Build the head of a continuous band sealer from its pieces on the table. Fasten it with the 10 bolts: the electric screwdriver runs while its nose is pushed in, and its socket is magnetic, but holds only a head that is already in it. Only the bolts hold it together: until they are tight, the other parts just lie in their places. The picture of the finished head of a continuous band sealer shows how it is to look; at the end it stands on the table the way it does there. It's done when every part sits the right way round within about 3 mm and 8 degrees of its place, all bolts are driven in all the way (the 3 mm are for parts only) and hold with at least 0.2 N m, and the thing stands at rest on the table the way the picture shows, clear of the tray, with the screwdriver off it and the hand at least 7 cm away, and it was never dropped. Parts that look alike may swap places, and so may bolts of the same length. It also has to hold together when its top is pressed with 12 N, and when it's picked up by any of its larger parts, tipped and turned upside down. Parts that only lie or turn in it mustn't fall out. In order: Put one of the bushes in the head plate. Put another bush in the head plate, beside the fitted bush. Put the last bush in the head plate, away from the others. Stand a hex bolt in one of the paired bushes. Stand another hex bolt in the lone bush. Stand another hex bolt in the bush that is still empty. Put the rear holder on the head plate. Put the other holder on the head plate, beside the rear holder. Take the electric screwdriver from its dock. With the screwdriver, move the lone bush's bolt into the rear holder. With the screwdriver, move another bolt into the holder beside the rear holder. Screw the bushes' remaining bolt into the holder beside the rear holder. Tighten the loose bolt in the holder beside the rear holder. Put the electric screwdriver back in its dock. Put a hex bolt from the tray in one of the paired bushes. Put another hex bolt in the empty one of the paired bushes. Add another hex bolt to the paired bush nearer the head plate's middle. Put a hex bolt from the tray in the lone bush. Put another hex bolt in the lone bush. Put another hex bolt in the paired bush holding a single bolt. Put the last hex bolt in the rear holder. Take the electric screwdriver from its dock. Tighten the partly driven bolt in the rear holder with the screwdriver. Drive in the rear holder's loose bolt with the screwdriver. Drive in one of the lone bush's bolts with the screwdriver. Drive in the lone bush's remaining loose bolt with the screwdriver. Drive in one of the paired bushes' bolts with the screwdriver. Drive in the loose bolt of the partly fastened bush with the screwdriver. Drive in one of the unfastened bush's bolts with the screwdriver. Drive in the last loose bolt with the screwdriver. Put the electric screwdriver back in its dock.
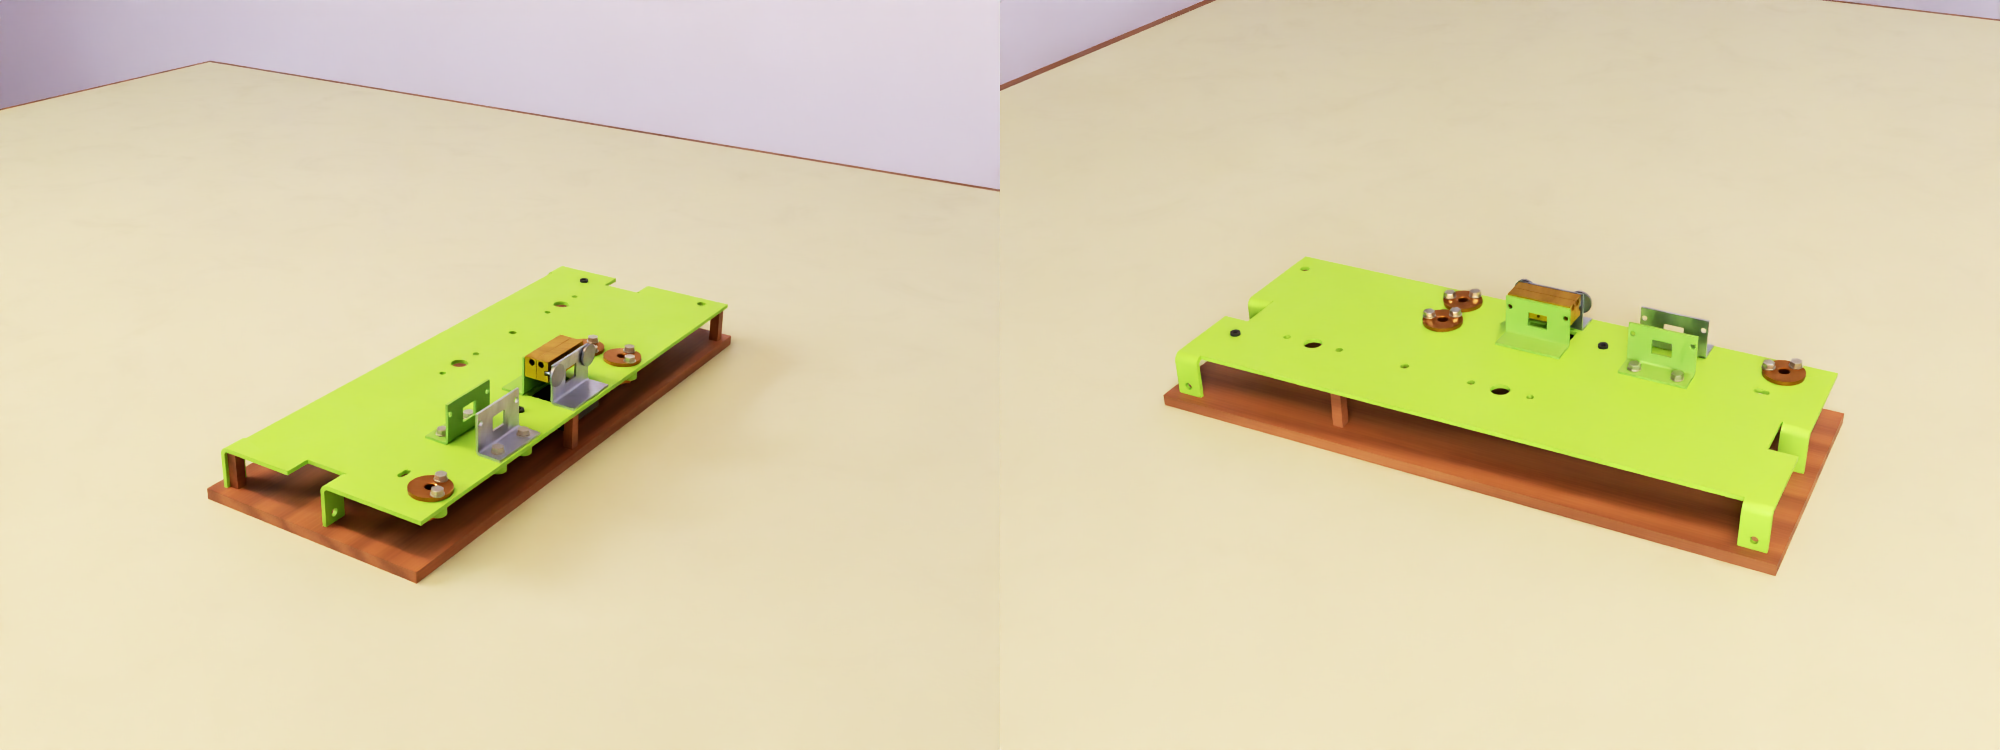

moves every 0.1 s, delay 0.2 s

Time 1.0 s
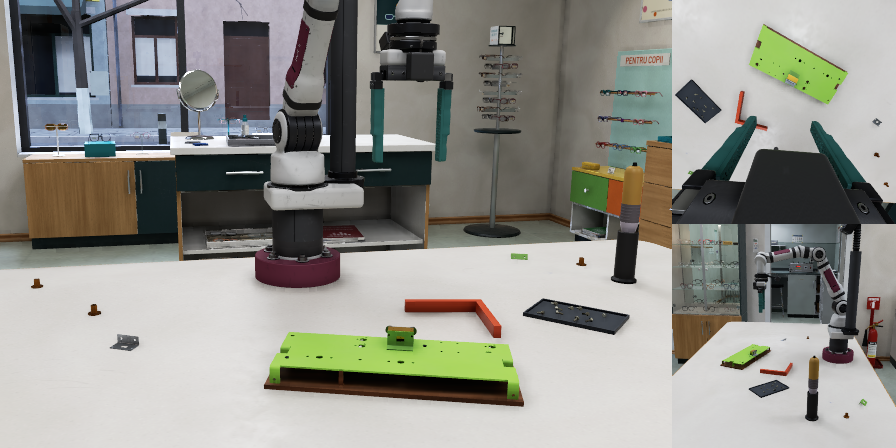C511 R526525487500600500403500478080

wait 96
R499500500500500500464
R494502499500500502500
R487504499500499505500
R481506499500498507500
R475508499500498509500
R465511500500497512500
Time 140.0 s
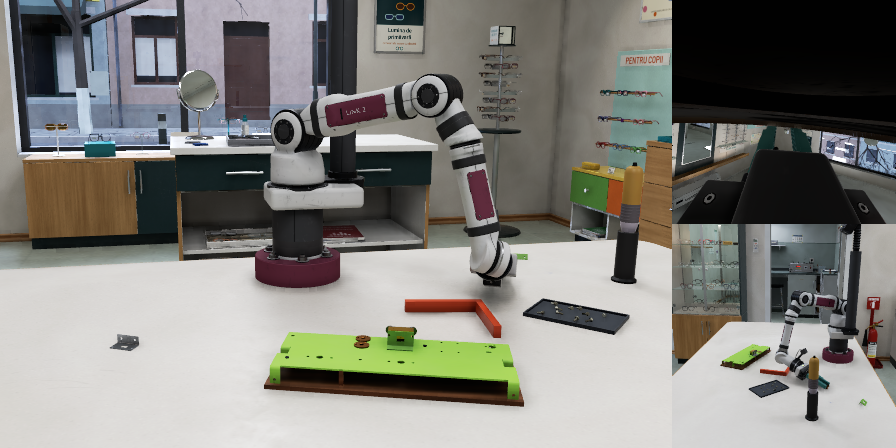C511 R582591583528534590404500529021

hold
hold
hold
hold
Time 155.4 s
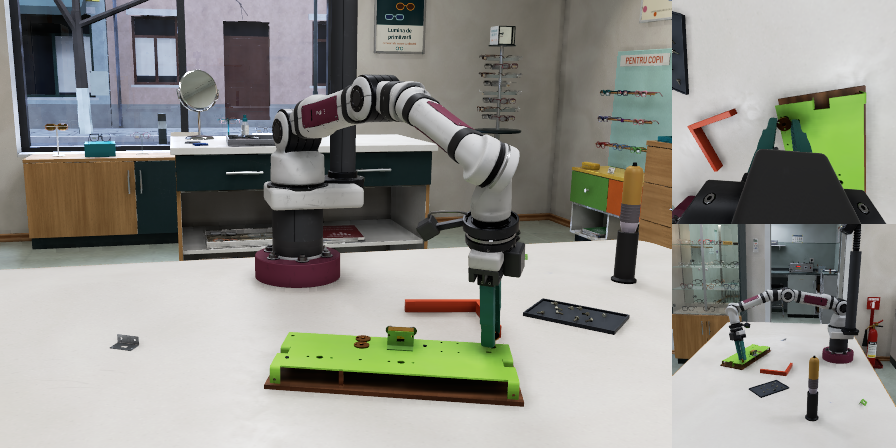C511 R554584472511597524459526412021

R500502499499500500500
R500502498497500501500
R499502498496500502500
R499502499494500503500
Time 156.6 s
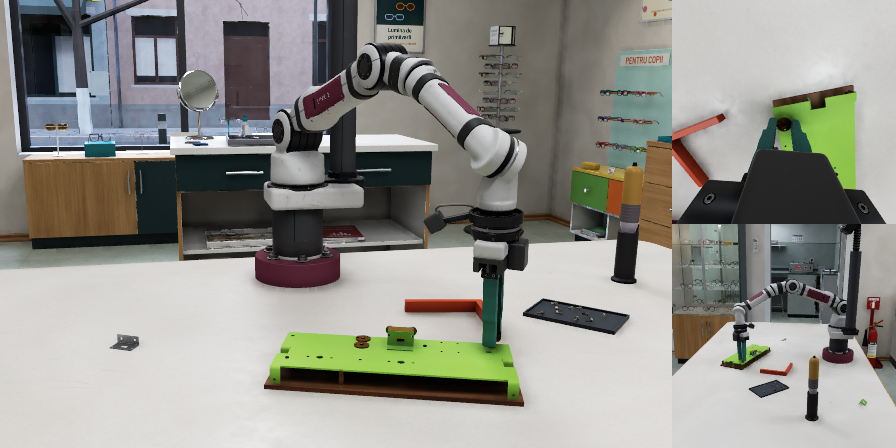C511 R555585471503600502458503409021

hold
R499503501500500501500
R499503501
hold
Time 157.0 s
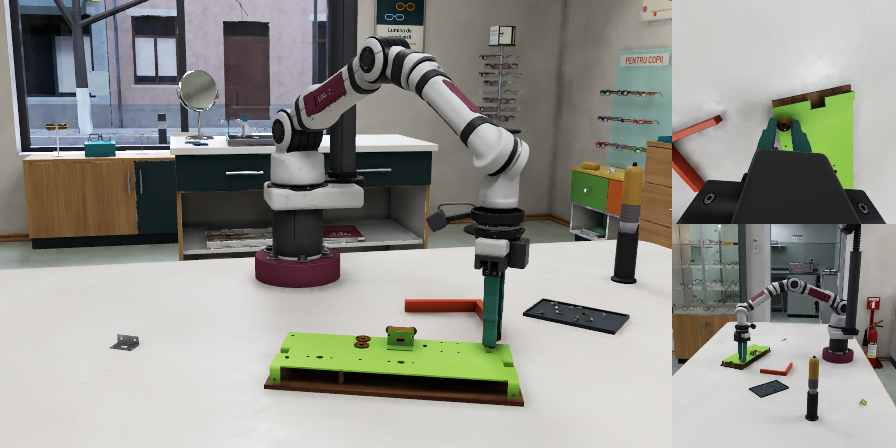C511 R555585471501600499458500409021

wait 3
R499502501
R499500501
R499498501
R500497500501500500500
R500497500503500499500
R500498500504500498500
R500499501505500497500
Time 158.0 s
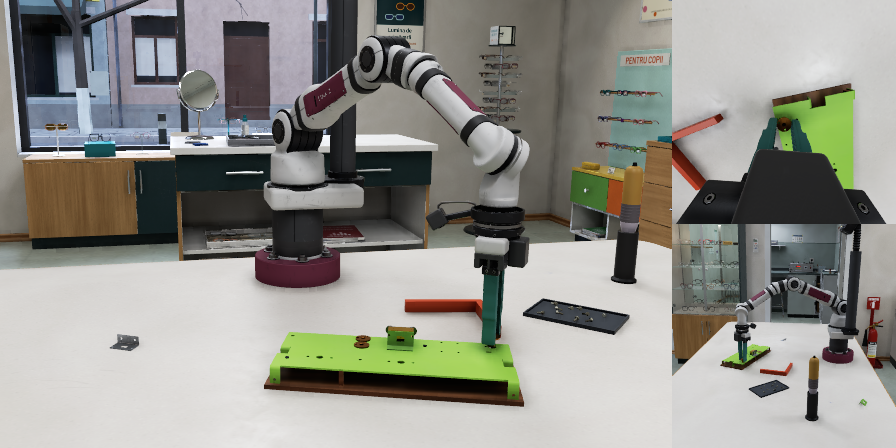C511 R554584472501600500458500409021

R500499501507500497500
R499499500509500496500
R500499500509500496500
R500499500507500497500
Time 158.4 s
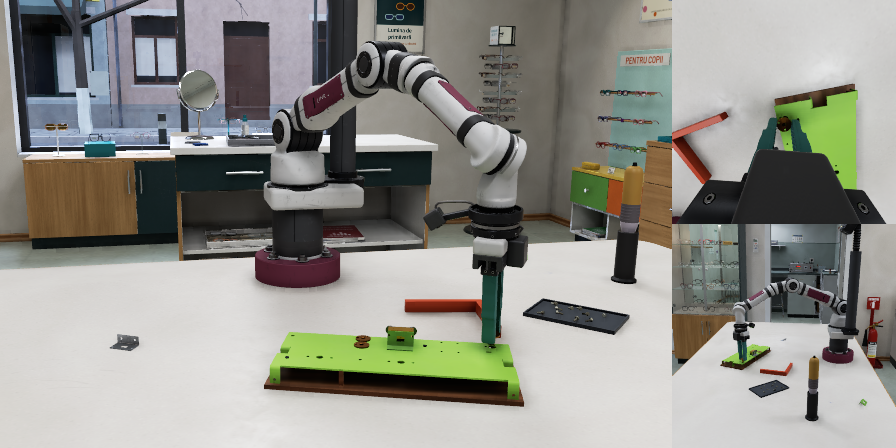C511 R554584472504599509458510410021

R500499500506500498500
R500499500505500498500
R500499500503500498500
R500500500502500499500
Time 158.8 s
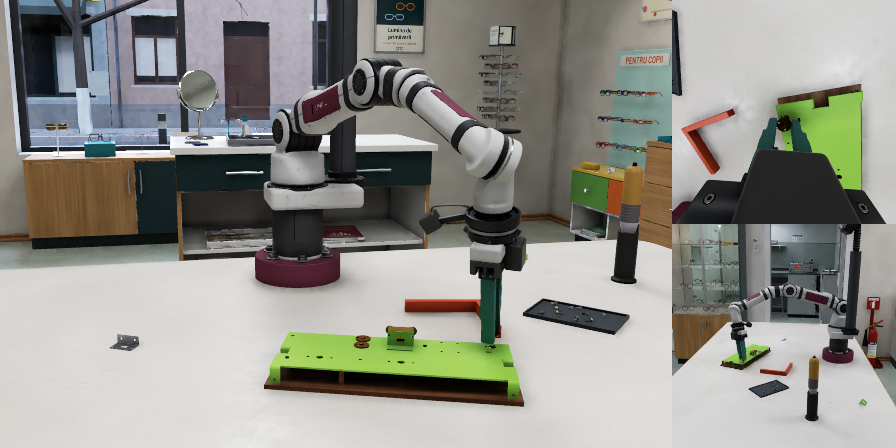C511 R554583472508598519459520411021

hold
R500500499501500500500
R500500499501500499500
R500501500
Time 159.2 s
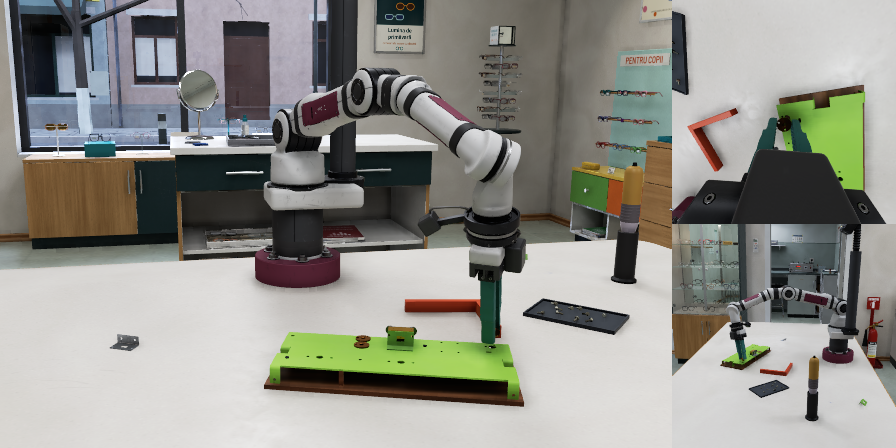C511 R554583472510597522459524412021

hold
R501500500
hold
hold
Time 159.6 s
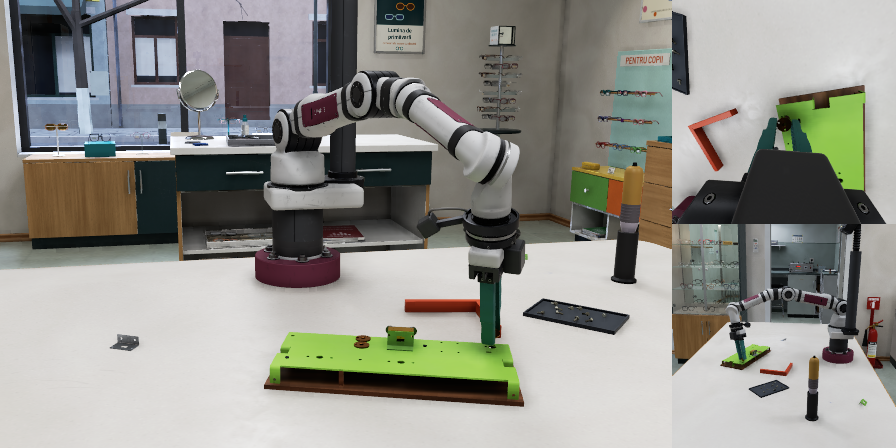C511 R554583472511597523459525412021

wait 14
R499500500499500499500
R499500500498500499500
R498500500498500499500
R499501500
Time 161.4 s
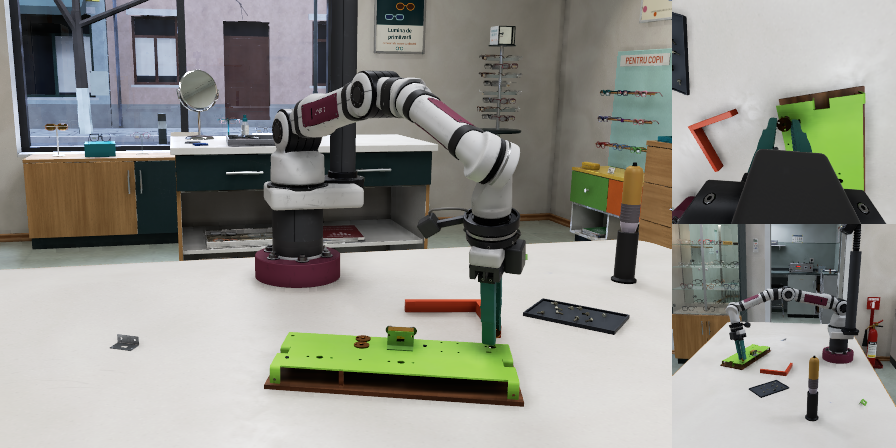C511 R554583472511597522459525412021

R499501500499500499500
hold
hold
R500501500
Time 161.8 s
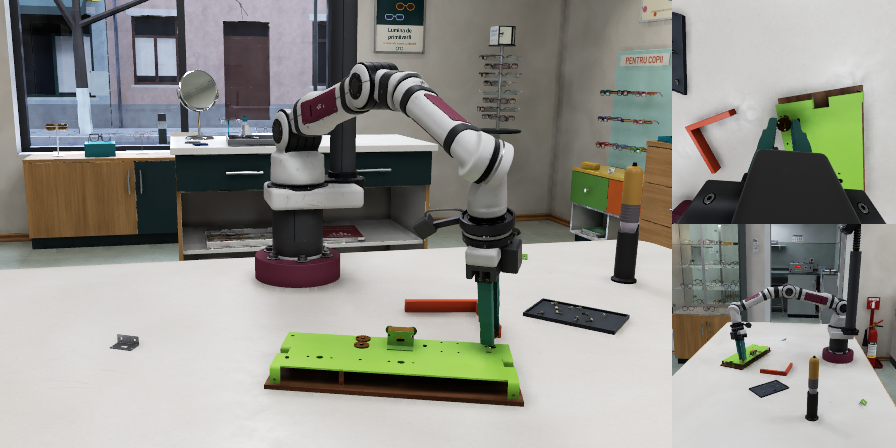C511 R554584472512597520460524412021

R500502500
R500503500
hold
R500501499
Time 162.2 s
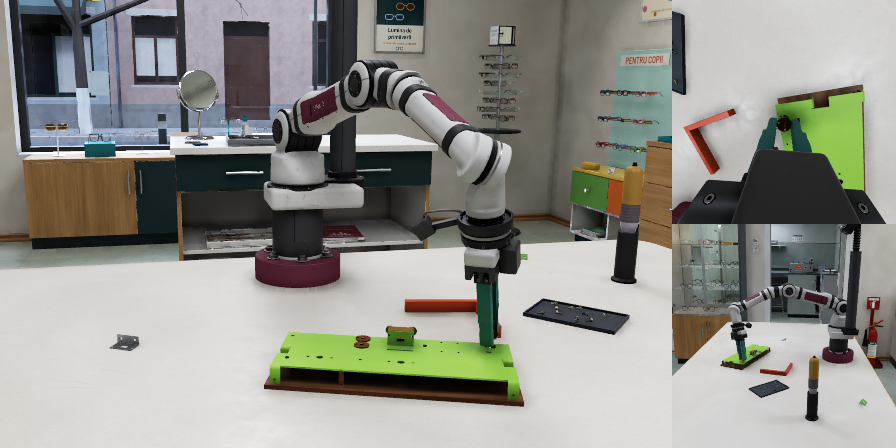C511 R554584472513597520460523412021

R500501499499500500500
R499501499498500500500
R499500499497500501500
R500500499496500502500
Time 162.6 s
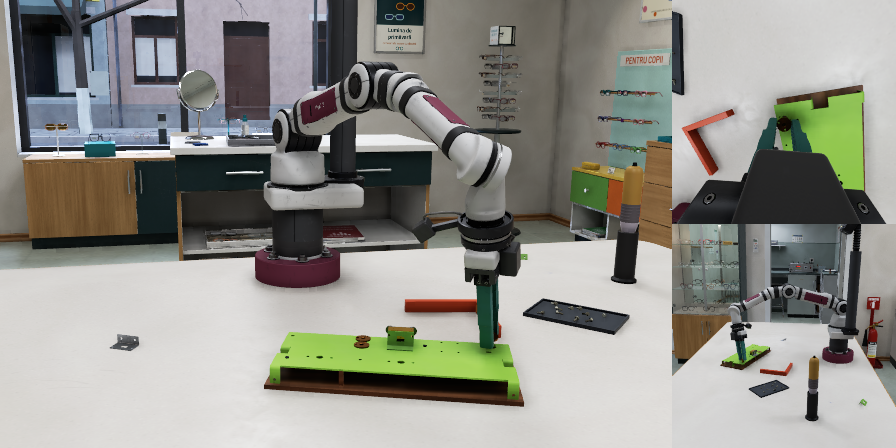C511 R554585471513597520460523411021

R501500500494500503500
R500500500493500503500
R500501501492500504500
R500501501492500504500
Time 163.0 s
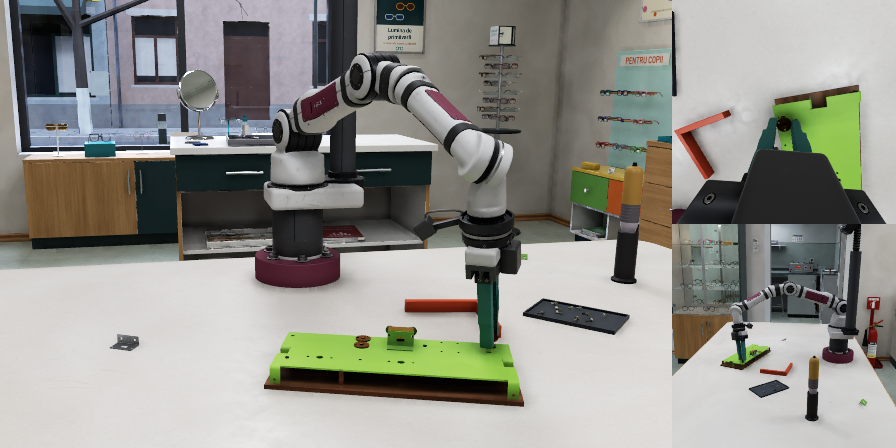C511 R554585471510599512459515410021

R501502501492500503500
R501502501494499503500
R501502502495499502500
R500502501497500502500
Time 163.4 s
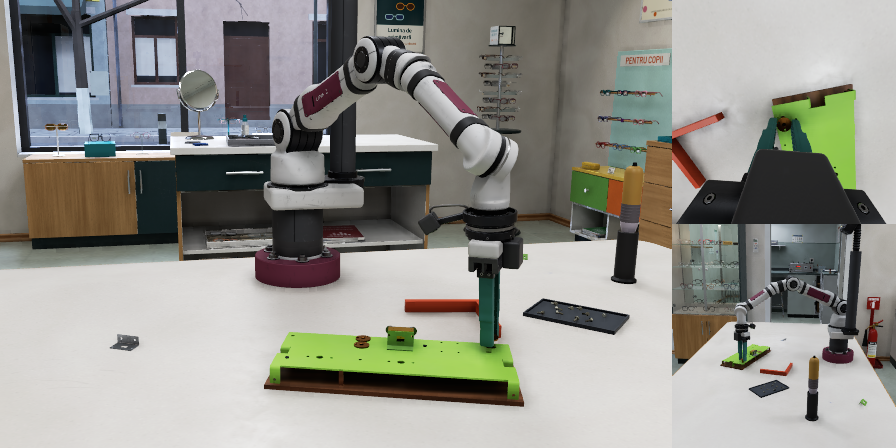C511 R554585471505600500459502409021

R500502501498500501500
hold
hold
hold
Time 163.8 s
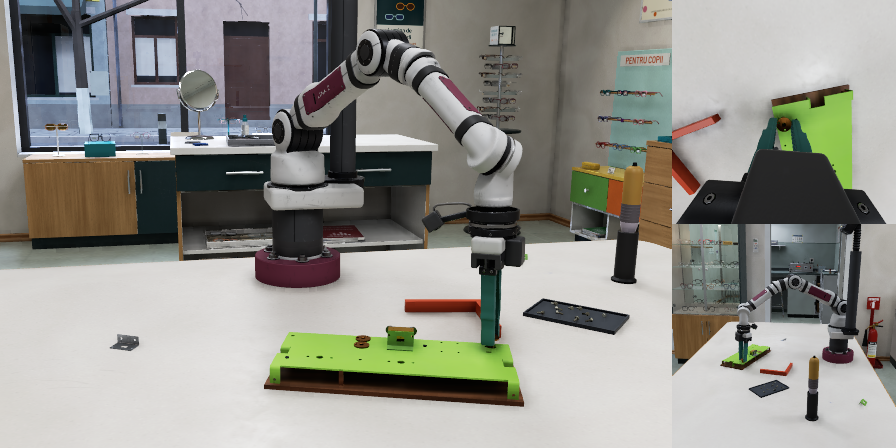C511 R554585472503600495459497409021

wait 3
R500501501
R500499501
R500498501
R500496500
R500497500502500499500
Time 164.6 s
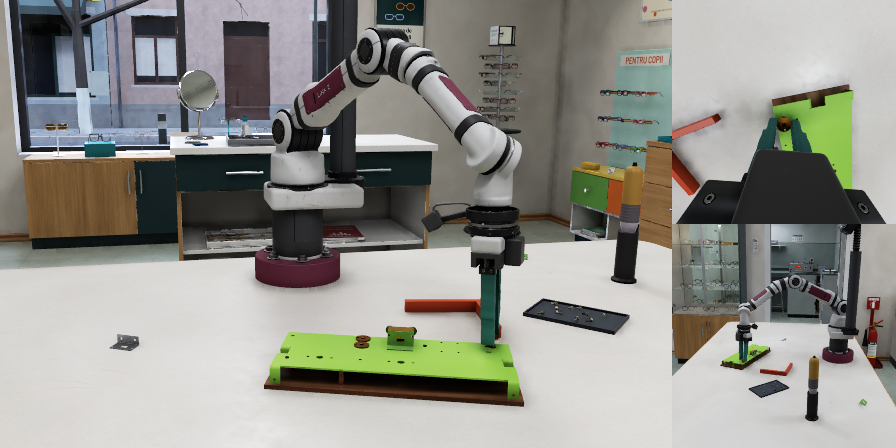C511 R554585472503600495459497409021

R500499500504500498500
R500500500505500498500
R500500500505500498500
R499499499506501498500
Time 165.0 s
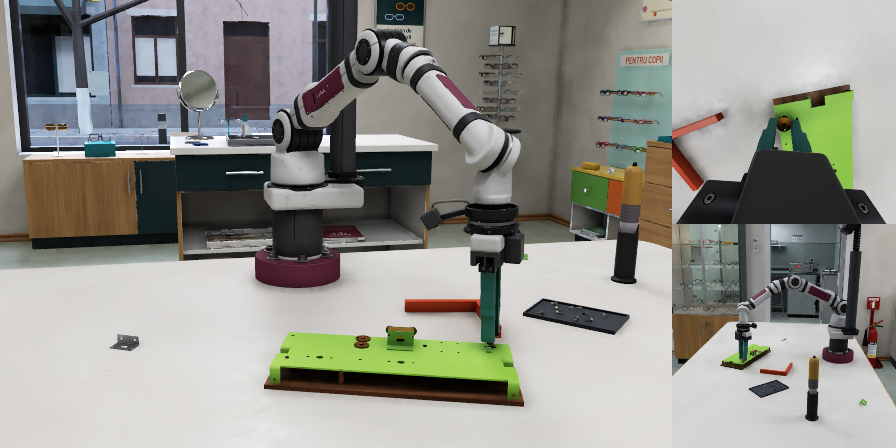C511 R554584472504600499459501409021

R498499500507501497500
R499499500508500497500
R500499500508500497500
R500499500506500497500
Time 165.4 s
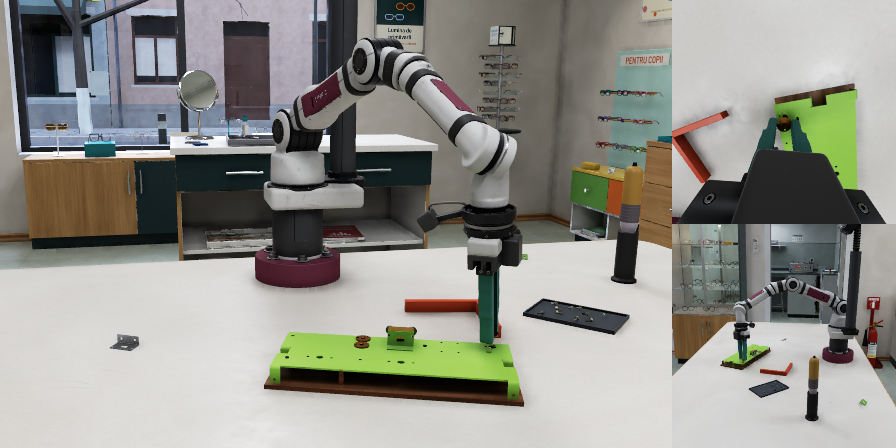C511 R554584472508599510459512410021

R500499501504500497500
R500499500503500498500
R500499499503500499500
hold
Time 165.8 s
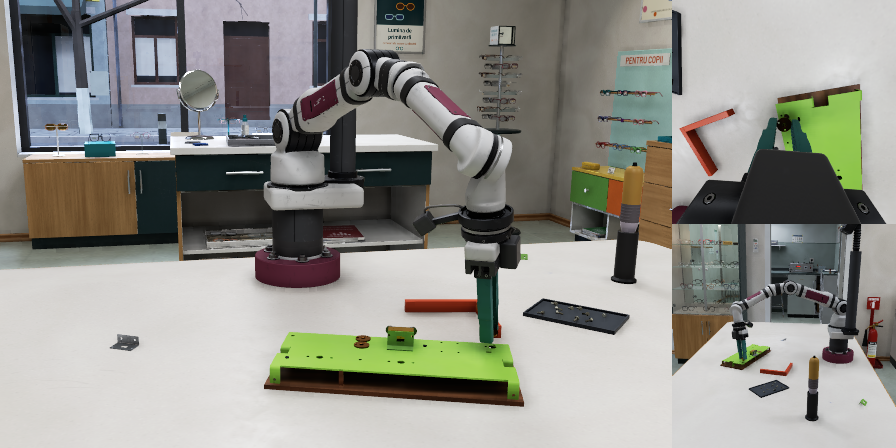C511 R554583472512598517460520411021

R501500500501500499500
hold
R500500500501500500500
hold
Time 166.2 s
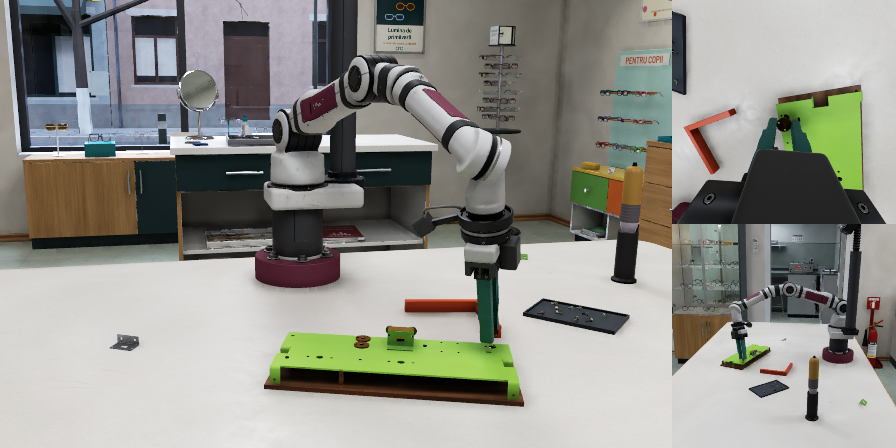C511 R554583472513597519460522411021

hold
hold
R500499500
hold
hold
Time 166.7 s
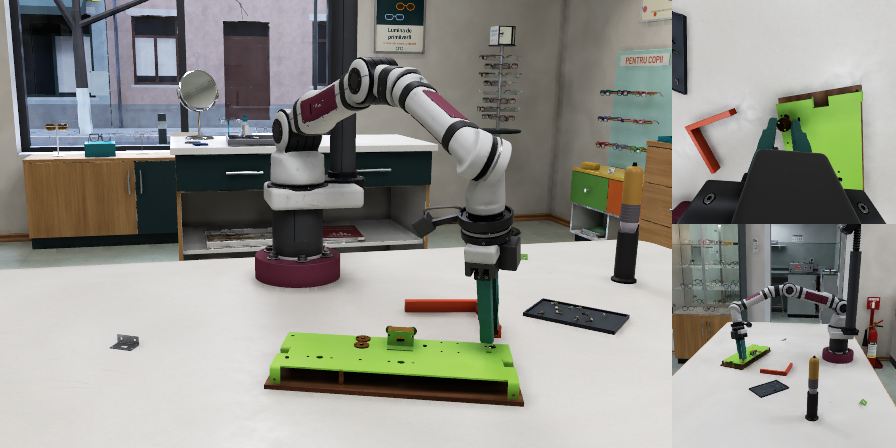C511 R554583472513597519460523411021

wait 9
R500501500
R500502499499500499500
R500502499499501498500
R500501500499501498500
R501501500499501499500
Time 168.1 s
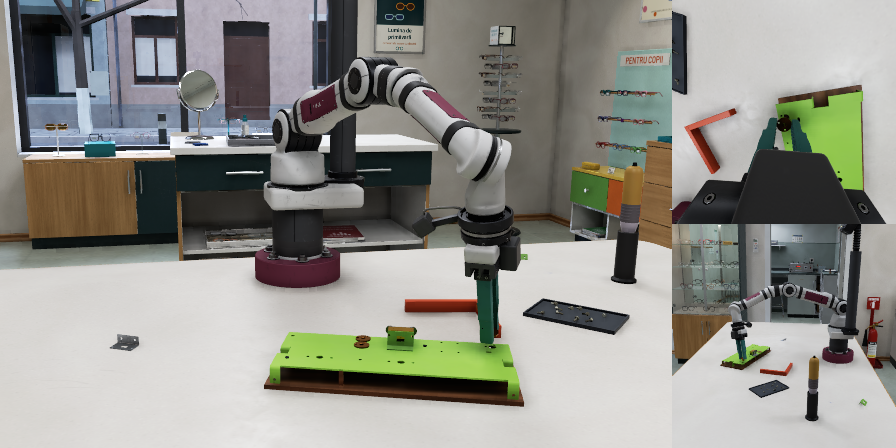C511 R554583472514597519460523411021

R501501500
R500502500499500500500
R500503500
hold
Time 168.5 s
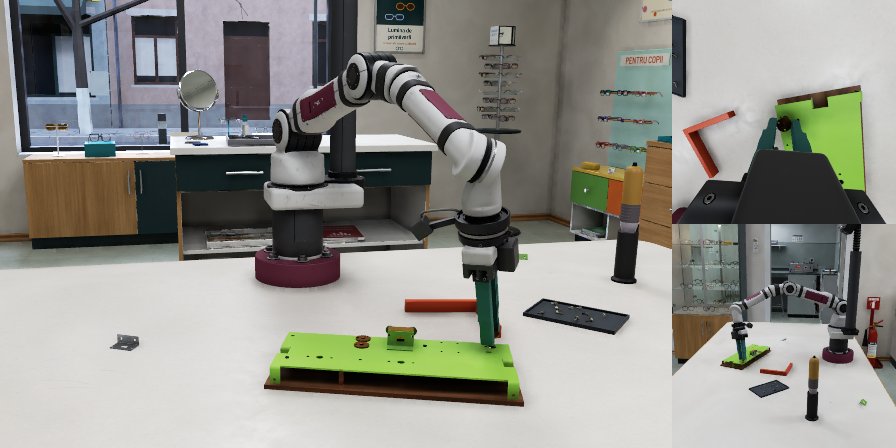C511 R554584472515597518459522412021

R501502499
hold
R500501499
R499501499
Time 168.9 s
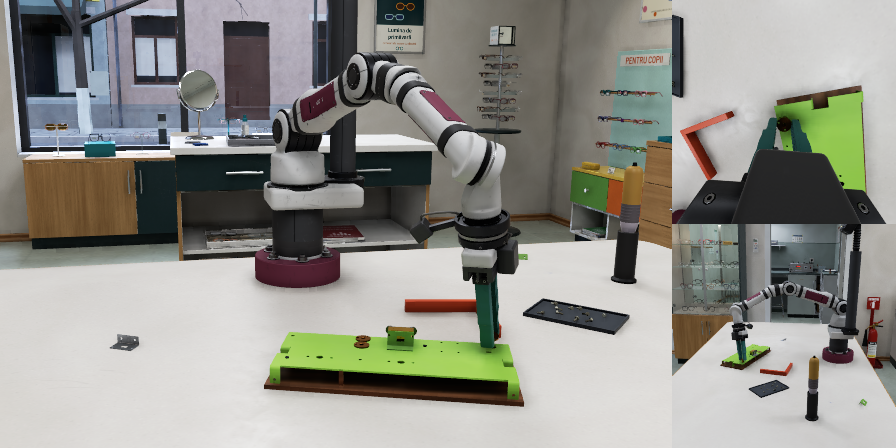C511 R554585471515597517459522411021

R499501499499500500500
R500501499497500501500
R500501500494500502500
R500502500493500503500
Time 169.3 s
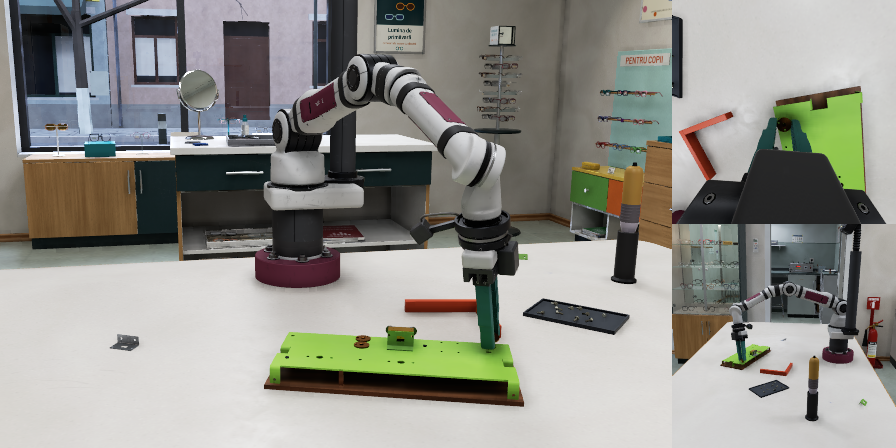C511 R554585471515597516459521411021

R499501501493500504500
R499502500492500504500
R499502500492500504500
R499502501493500504500
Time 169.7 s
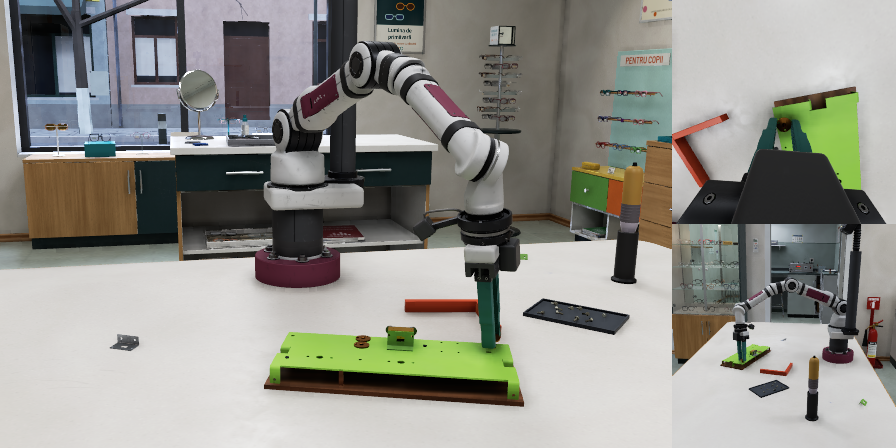C511 R554585471511599506458510410021

R499503501494500503500
R499503501495500502500
R499503501497500502500
R499504502
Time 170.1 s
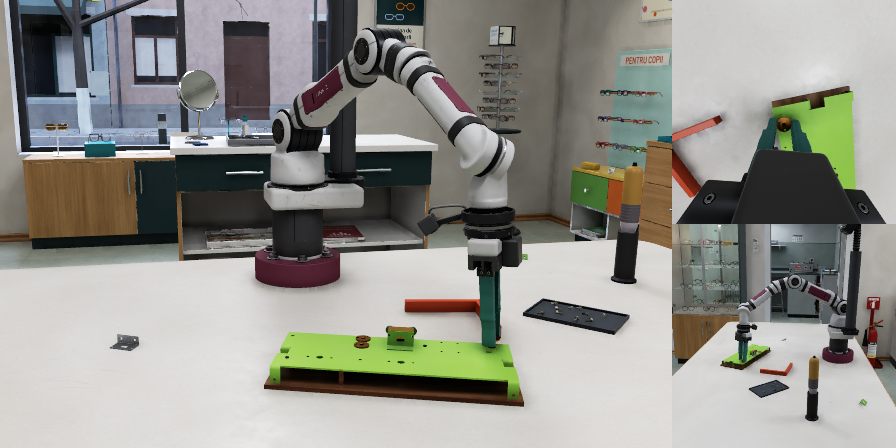C511 R555585471507600495458498409021

R499504501500500501500
hold
R499503501
hold
